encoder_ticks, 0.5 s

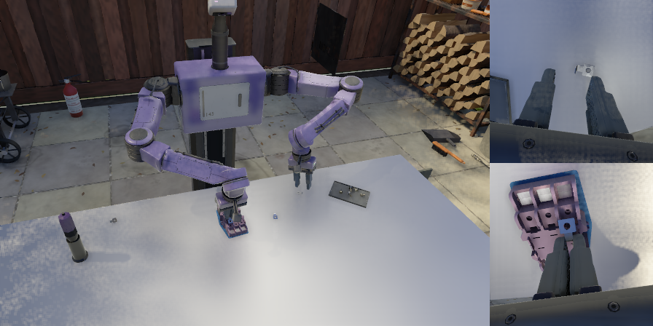R joints 83 24 92 78 -44 -120 -90, 511 -82 64, -26 -1 -97, 10 -100 -1, 7. L joints 98 64 71 128 44 98 -9, 421 242 50, 14 14 -98, -69 -70 -19, 36. Torso joints 662. Base. Camera 1320 -309 958, -74 25 -62, 29 96 4
2987,2316,3095,2931,1548,688,1019,7,3157,2774,2851,3501,2550,3163,1948,36,662,0,0,2048

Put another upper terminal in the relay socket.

2986,2315,3095,2930,1547,689,1018,0,3159,2780,2849,3502,2549,3168,1954,36,662,0,0,2048
